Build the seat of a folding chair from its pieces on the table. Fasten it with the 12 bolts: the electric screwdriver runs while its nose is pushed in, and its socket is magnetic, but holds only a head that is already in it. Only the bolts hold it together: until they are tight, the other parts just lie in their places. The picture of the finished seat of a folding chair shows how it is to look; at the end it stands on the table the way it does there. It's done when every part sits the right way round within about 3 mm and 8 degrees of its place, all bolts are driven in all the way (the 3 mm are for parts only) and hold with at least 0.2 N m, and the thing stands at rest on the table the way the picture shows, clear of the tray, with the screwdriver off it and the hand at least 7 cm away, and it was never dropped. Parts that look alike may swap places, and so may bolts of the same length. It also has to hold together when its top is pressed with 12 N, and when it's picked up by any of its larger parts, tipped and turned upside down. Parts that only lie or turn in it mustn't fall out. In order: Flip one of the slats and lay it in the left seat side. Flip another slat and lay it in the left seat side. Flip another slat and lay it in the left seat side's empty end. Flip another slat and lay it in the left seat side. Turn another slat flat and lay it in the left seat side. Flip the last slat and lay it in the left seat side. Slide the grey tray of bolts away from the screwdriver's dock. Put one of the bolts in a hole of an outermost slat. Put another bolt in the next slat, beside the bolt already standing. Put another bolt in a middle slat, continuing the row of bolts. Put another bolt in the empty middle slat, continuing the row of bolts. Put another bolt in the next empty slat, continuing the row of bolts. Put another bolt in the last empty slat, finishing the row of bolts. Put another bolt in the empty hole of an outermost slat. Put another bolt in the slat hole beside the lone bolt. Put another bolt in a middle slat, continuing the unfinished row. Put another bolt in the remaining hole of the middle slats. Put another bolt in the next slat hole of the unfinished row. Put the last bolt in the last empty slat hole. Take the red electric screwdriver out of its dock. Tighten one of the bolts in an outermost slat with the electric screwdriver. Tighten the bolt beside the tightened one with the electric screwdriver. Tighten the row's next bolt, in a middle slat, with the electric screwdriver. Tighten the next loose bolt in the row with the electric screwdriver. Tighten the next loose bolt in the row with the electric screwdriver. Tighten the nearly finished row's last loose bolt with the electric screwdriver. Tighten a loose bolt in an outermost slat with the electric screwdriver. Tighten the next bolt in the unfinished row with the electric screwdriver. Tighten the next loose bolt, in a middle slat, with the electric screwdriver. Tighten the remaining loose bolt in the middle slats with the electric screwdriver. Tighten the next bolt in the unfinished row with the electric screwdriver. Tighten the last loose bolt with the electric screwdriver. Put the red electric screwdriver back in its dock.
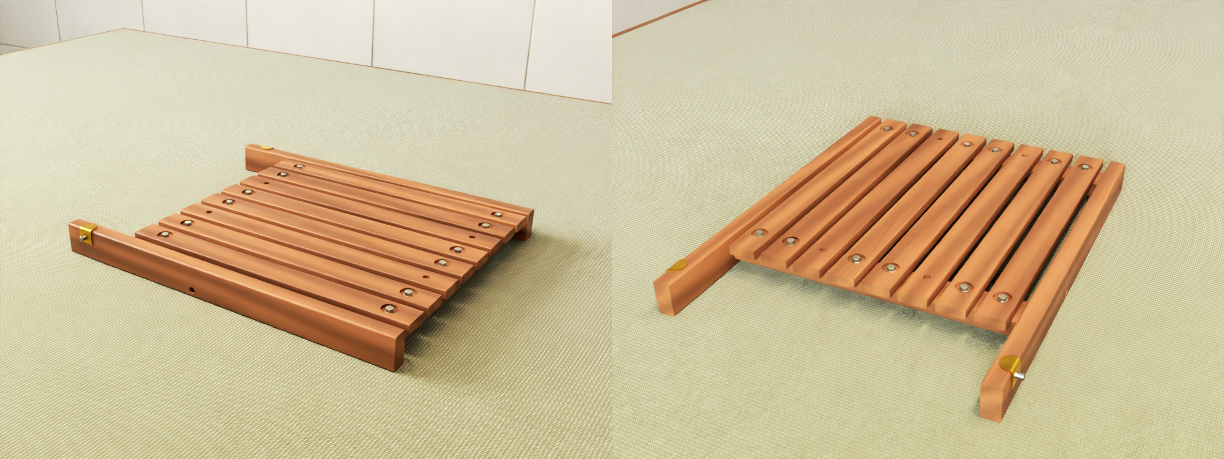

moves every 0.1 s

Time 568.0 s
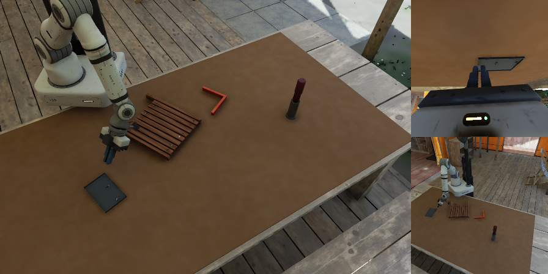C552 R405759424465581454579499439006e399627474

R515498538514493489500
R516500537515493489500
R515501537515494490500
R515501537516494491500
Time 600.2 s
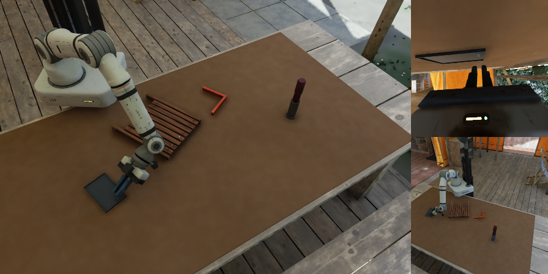C552 R418763389440551439571499429010e413655462

R499514498
R499506500499500501500
hold
R500500501500500500500
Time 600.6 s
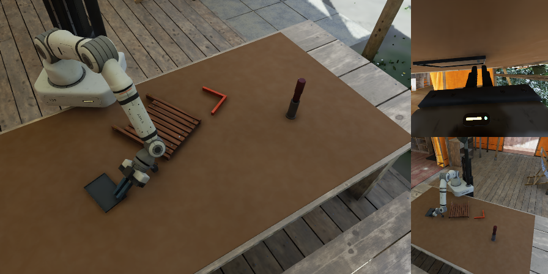C552 R418766389439550438571499430010e415659460

hold
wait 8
R500501500
R500504500
R500505501
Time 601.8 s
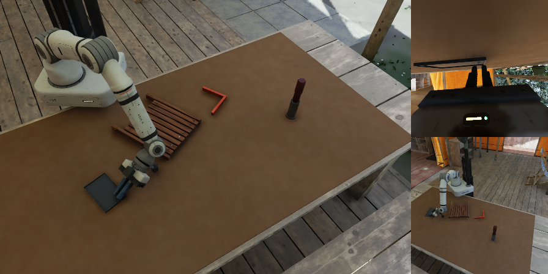C552 R418767389439550438571499430010e415660460

R499505501
R498503502
R498502502
R499502501
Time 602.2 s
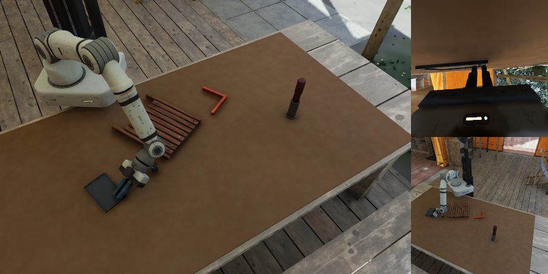C552 R417768390439550438571499430010e415661460

R499503501
R499503501
R500503500
R500503500
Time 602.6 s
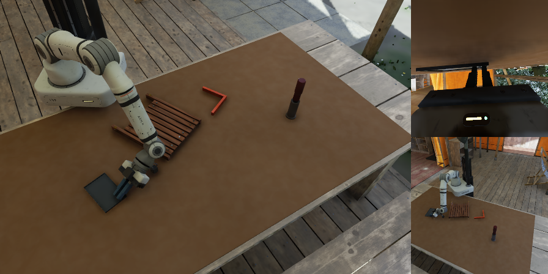C552 R417769390439550438571499430010e415661460

R500500500
hold
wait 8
R500500500500500500490
hold
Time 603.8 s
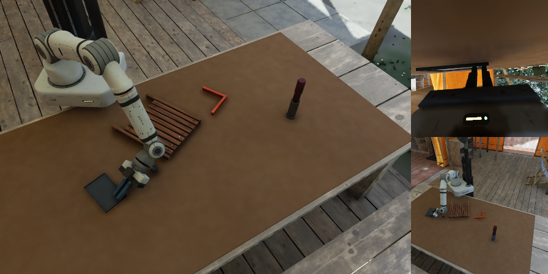C552 R417769390439550438571499430010e415661460

hold
hold
hold
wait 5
R500497501
